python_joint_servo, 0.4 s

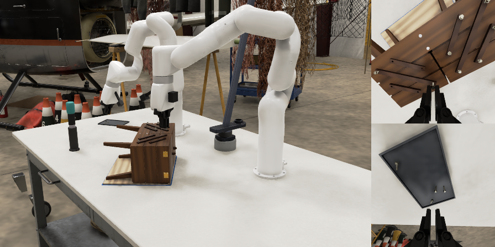R joints -29 4 -36 149 16 10 -2, 229 -736 76, 13 -27 -95, 97 21 8, 8. L joints 57 -12 -17 133 -4 59 153, 372 75 210, 1 0 -100, -94 -35 0, 6. Camera 1191 1366 635, -56 -78 -27, -81 58 -2
right.servo_j([-0.505, 0.077, -0.631, 2.603, 0.288, 0.172, -0.039])
right.gripper.move(0.008)
left.servo_j([0.989, -0.213, -0.289, 2.314, -0.072, 1.031, 2.668])
left.gripper.move(0.006)

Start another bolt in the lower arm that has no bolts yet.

right.servo_j([-0.555, 0.129, -0.547, 2.604, 0.448, 0.118, -0.158])
right.gripper.move(0.009)
left.servo_j([0.989, -0.212, -0.288, 2.313, -0.072, 1.030, 2.668])
left.gripper.move(0.000)
